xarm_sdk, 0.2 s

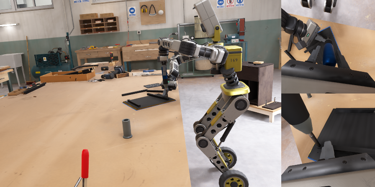R 418 140 37, 36 73 -57, 90 -44 0, 0. L 401 168 203, 1 -1 -100, 4 100 -1, 50. Base. Camera 317 1846 521, 15 -95 -26, -99 -13 -8
right.set_servo_cartesian([417.6, 140.2, 37.2, 179.6, -55.0, 64.1])
right.set_gripper_position(0)
left.set_servo_cartesian([401.3, 168.0, 203.3, -179.6, 0.4, 178.0])
left.set_gripper_position(389)
base.move(0.0, 0.0, 0.0)

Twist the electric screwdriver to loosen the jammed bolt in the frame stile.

right.set_servo_cartesian([417.3, 136.8, 15.7, 180.4, -52.1, 62.9])
left.set_servo_cartesian([402.8, 168.1, 201.1, -179.7, 0.5, 154.0])
